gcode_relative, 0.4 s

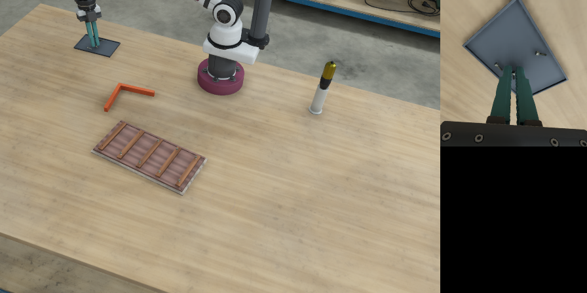R 13 -501 784, 12 14 -98, -76 65 0, 6. Camera 1196 291 1781, -65 -14 -75, -31 95 9

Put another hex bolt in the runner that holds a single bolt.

G91 G1 X44.3 Y48.1 Z28.4 A-9.9 B4.5 C-3.2 S0.2
